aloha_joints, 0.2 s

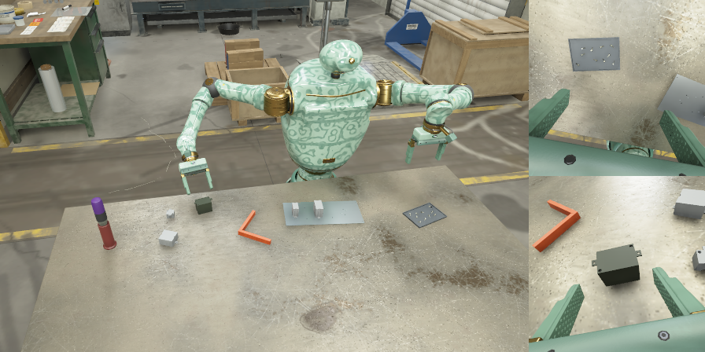R joints 99 133 -119 104 -36 39 -102, 271 -596 69, 79 16 -60, 20 -98 0, 84. L joints 121 44 -90 99 150 -126 101, 512 216 279, 0 0 -100, 0 -100 0, 110. Torso joints 230. Base. Camera 1586 -604 1090, -79 17 -59, 20 98 1
[2.117, 0.760, -1.564, 1.722, 2.612, -2.194, 1.762, 1.00, 1.736, 2.324, -2.078, 1.809, -0.630, 0.679, -1.785, 0.77, 0.230, 0.000, 0.000, 0.000]

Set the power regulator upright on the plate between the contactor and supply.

[2.117, 0.760, -1.564, 1.721, 2.612, -2.194, 1.762, 1.00, 1.762, 2.292, -2.113, 1.804, -0.619, 0.632, -1.768, 0.77, 0.230, 0.000, 0.000, 0.000]
